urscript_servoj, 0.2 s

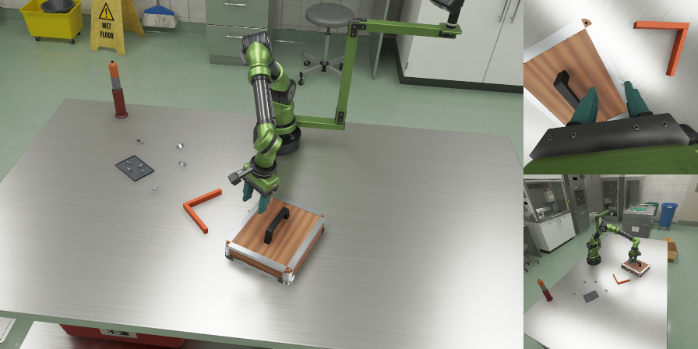R joints 21 35 31 88 -50 80 -147, 457 -26 120, -6 -14 -99, -61 -78 14, 48. Camera 1494 81 1092, -76 -7 -64, -11 99 3
servoj([0.3692, 0.6126, 0.5397, 1.5359, -0.8671, 1.3984, -2.5734])
rq_move(124)

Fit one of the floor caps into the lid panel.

servoj([0.3773, 0.5719, 0.4588, 1.5874, -0.9117, 1.4118, -2.4497])
